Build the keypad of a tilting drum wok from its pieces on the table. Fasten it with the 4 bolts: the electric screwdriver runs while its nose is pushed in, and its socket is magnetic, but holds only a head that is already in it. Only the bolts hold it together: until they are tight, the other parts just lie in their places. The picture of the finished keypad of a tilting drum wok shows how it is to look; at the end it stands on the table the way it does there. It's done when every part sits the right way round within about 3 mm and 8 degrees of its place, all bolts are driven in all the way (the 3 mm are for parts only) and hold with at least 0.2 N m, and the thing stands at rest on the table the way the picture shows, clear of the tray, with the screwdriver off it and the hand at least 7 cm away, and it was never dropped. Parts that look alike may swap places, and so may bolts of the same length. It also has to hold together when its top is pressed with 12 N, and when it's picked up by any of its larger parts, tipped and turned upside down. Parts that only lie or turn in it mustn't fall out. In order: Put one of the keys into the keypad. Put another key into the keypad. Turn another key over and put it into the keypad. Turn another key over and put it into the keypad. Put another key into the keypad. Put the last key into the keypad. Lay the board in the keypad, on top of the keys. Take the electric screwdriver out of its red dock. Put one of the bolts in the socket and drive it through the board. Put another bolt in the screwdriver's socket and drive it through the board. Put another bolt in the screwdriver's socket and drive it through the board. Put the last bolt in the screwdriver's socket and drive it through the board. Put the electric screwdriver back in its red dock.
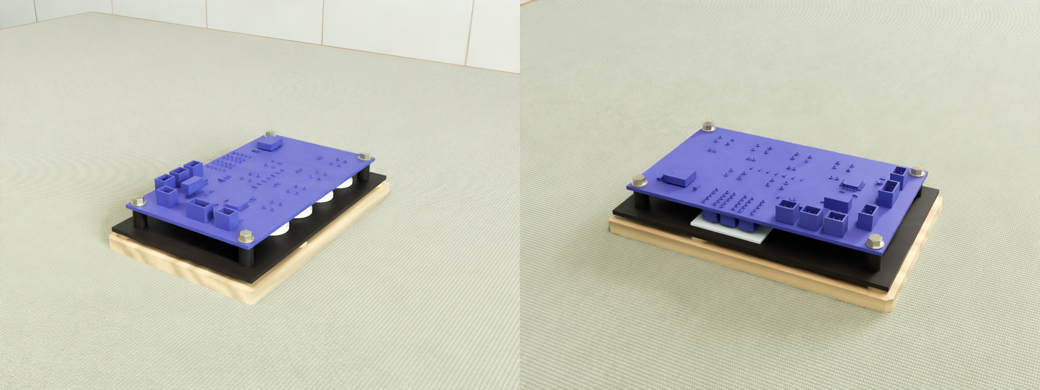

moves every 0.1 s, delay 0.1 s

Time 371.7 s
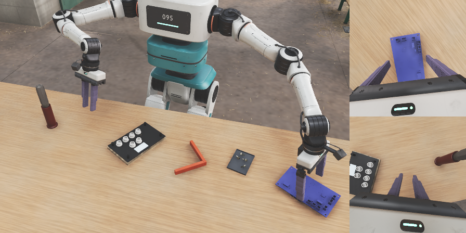C540 R411697498486597478417500556035e377633574 L622715411520598491429508430128e605635491

hold
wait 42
L500503500
L500508500500499499500
L500511501
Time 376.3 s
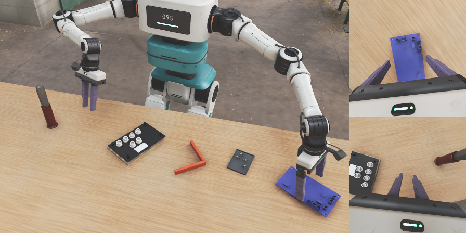C540 R411697498486597478417500556035e377633574 L622716411520597491429508430128e605635491

L500511501
L500510500
L499508500
L499505500
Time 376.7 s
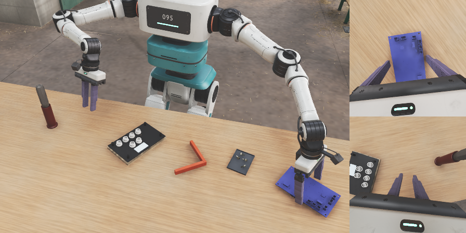C540 R411697498486597479417500556035e377633574 L622720411521597491429509430128e604637490

L500503500500500500460
L500502500500500500460
L500501500499500500460
hold
